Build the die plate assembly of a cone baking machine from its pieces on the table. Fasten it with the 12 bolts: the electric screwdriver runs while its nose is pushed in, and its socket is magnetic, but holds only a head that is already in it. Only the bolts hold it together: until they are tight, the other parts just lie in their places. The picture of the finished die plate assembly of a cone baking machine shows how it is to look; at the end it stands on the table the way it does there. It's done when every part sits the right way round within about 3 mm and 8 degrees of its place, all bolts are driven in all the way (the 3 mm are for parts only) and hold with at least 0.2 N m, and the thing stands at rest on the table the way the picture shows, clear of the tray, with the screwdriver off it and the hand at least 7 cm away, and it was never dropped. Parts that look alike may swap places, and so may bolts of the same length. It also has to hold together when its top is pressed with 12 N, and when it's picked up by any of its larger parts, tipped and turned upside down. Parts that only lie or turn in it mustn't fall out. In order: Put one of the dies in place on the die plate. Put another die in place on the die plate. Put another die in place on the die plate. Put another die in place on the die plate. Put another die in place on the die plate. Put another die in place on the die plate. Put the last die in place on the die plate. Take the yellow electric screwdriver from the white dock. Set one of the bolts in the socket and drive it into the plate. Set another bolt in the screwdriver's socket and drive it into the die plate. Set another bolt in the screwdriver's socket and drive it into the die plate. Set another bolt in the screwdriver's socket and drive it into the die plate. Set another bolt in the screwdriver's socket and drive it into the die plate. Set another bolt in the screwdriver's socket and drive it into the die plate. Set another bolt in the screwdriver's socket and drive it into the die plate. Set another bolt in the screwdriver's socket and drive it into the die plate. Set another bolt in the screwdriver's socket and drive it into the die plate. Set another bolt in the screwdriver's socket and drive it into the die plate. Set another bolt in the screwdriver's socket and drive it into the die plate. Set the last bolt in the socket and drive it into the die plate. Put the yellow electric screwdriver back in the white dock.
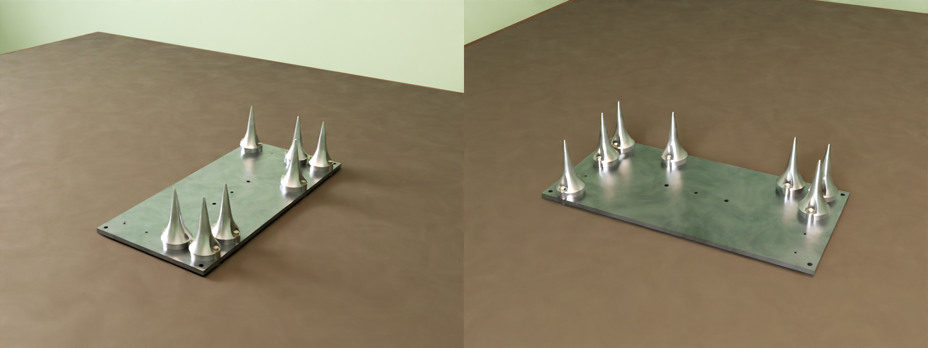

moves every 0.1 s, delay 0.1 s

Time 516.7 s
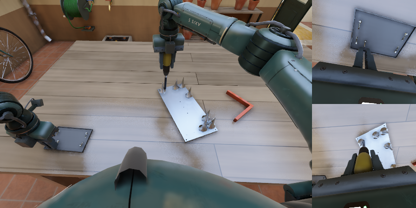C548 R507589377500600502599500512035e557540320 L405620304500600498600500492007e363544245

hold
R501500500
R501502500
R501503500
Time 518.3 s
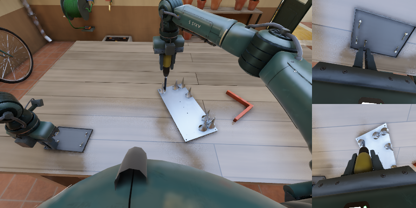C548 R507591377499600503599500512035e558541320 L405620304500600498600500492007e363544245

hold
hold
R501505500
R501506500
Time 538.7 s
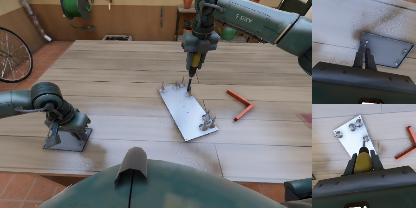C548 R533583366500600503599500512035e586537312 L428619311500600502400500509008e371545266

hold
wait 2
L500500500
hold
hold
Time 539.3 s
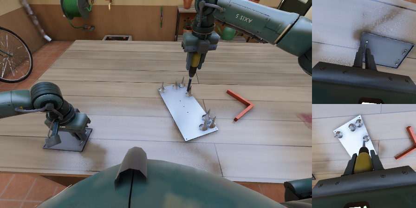C548 R532583367500600503599500512035e586537312 L428619311500600502400500508008e371545266

hold
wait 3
R500500500
R499501500
R499502500
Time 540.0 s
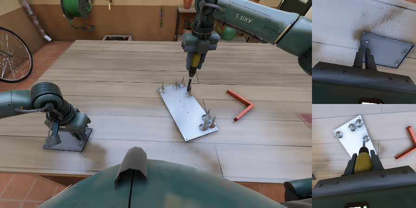C548 R532583367500600503599500512035e586537312 L428619311500600502400500508008e371545266

R499503500
R500503500
R500503500
R500502500
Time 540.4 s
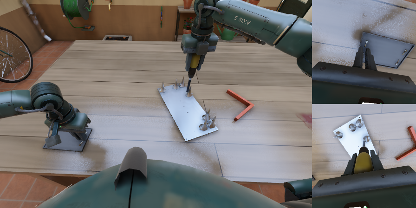C548 R532585367500600503599500512035e586538313 L428619311500600502400500508008e371545266

R500503500
R500503501
R500503500
R500503500
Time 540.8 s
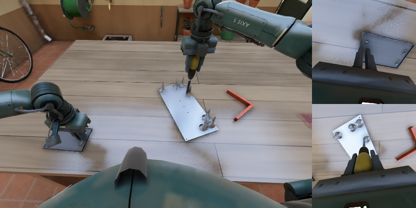C548 R532587367500600503599500512035e586538313 L428619311500600502400500508008e371545266

R500503500
hold
R501500500
hold
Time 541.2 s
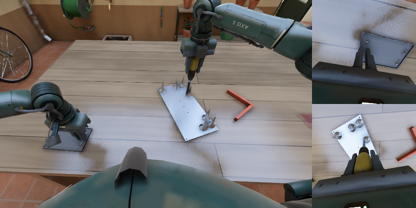C548 R532588367500600503599500512035e586539313 L428619311500600502400500508008e371545266

R500500500
hold
hold
hold
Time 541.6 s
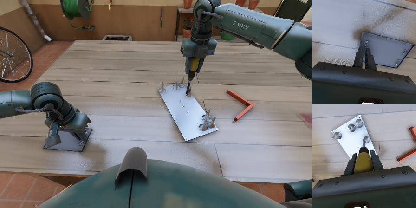C548 R532588367500600503599500512035e586539313 L428619311500600502400500508008e371545266

hold
R500501500
R500503500
R500504500
R500505500
hold
R500505500
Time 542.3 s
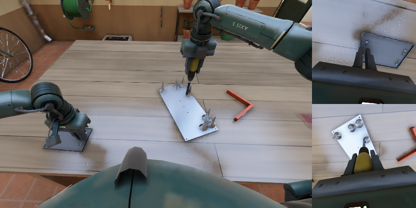C548 R532589367500600503599500512035e586539313 L428619311500600502400500508008e371545266

hold
R500505500
R501505500
hold
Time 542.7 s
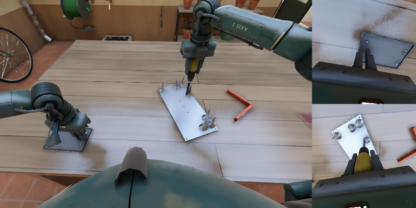C548 R532589367500600503599500512035e586540313 L428619311500600502400500508008e371545266

hold
hold
hold
hold
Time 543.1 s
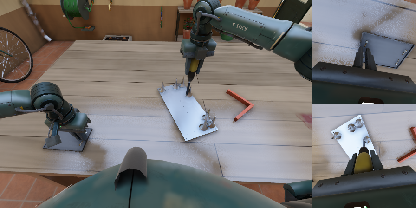C548 R532589367500600503599500512035e586540313 L428619311500600502400500508008e371545266

Re500508500
R500505500 Le500500501
hold
hold
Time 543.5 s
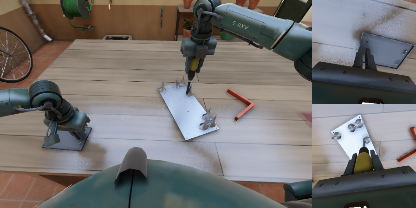C548 R532587367500600503599500512035e586539313 L428617311500600502400500508008e371543266

hold
R501506501
hold
L500501499
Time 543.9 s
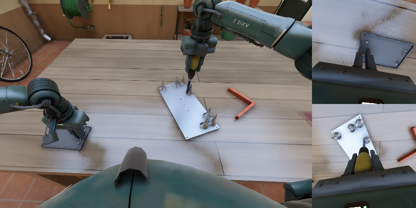C548 R532586367500600503599500512035e586539313 L428616311500600502400500508008e371542267

L499501498
R500505500 L499502496
R500506500 L499503496
L499504496
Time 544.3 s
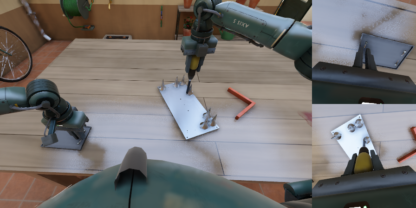C548 R532587367500600503599500512035e586539313 L427617310500600502400500508008e371542266

L498504497
L499504498
L500504499
R501506500 L500504500
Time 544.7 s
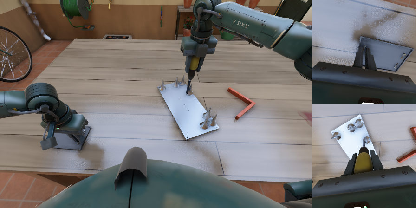C548 R532587367500600503599500512035e586539313 L427618309500600502400500508008e370543265

L500505500
hold
R500506501 L500500500
hold
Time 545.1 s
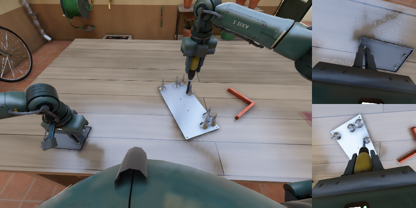C548 R532587367500600503599500512035e586539313 L427618309500600503400500508008e370543265

hold
hold
hold
hold
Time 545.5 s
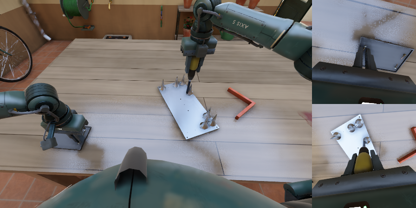C548 R532587367500600503599500512035e586539313 L427618309500600502400500508008e370543265

hold
L500501500
R501506500
L499500500
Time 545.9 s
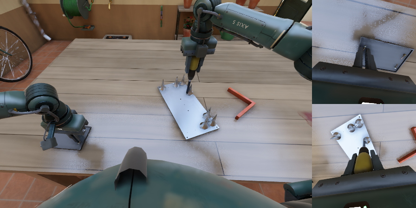C548 R532587367500600503599500512035e586539313 L427618309500600502400500508008e370543265

hold
hold
R500506501 L500501500
L500502500
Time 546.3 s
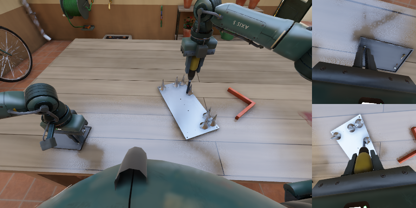C548 R532587367500600503599500512035e586540313 L427618309500600502400500508008e370543264

L500503500
L500503500
L500503500
R501506500
